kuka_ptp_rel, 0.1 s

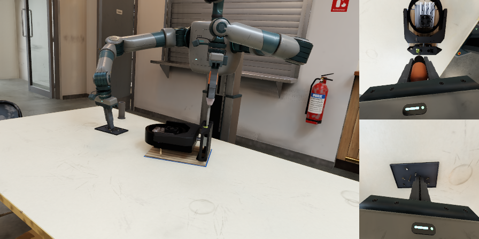R joints 79 30 -109 72 -82 72 43, 631 -230 17, -23 2 -97, -4 -100 -1, 2. L joints 82 54 -74 103 -92 100 -7, 597 334 282, 0 -2 -100, -83 -55 1, 35. Torso joints 756. Base. Camera 1597 917 475, -78 -57 -26, -60 79 8

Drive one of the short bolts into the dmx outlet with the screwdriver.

R: GRIP(0.1)
L: PTP_REL {A1 -0.06, A2 0.07, A3 0.00, A4 0.08, A5 -0.03, A6 -0.04, A7 0.01}
L: GRIP(25.4)
